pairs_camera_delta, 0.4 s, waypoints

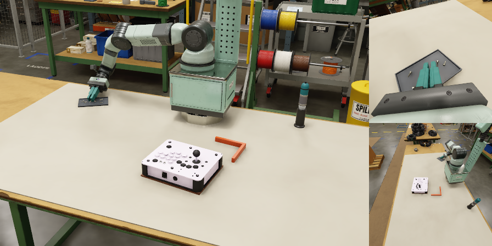R -471 -125 2043, -27 78 -56, -95 -14 27, 6. Camera 829, 0 -89 -45

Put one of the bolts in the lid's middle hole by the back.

position x=+2 y=-7 z=-12 rotation rx=+0.8 ry=+0.1 rz=-0.1 grip=-6
